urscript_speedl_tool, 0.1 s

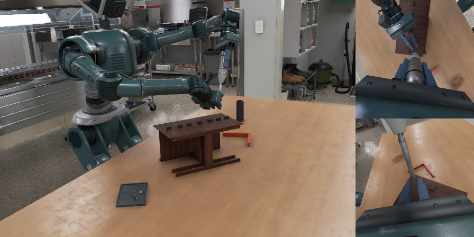R 136 389 1415, 42 57 70, 86 0 -51, 17. L 177 237 1483, -20 92 -34, -30 27 91, 34. Base. Camera 595, -2 29 96, 100 5 0

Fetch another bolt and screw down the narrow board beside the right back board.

speedl(in_tool([-0.010, -0.006, -0.104, 0.03, -0.07, 0.04]), a=5) # right
rq_move(216) # right
speedl(in_tool([0.000, 0.000, 0.000, 0.00, 0.00, 0.00]), a=5) # left
rq_move(255) # left
set_base([0.000, 0.000, 0.00])
